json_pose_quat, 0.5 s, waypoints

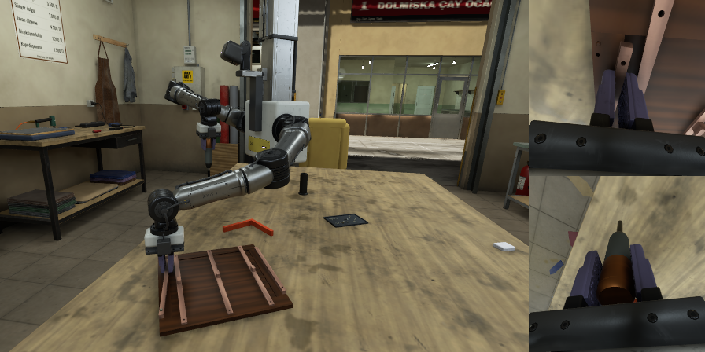R 320 -44 1021, 0 -20 -98, -100 0 0, 30. L 624 477 790, -1 -1 -100, -96 28 0, 9. Base. Camera 766 1241 1235, -48 -84 -25, -87 49 2
{"right": {"position": [0.320, -0.044, 1.021], "rotation": [0.073, 0.704, -0.702, 0.071], "gripper": 0.030}, "left": {"position": [0.624, 0.477, 0.790], "rotation": [0.005, 0.599, -0.801, 0.001], "gripper": 0.009}, "base": [0.000, 0.000, 0.000]}

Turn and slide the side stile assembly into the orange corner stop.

{"right": {"position": [0.320, -0.044, 1.022], "gripper": 0.000}, "left": {"position": [0.625, 0.477, 0.791], "rotation": [0.006, 0.599, -0.800, 0.002], "gripper": 0.008}}
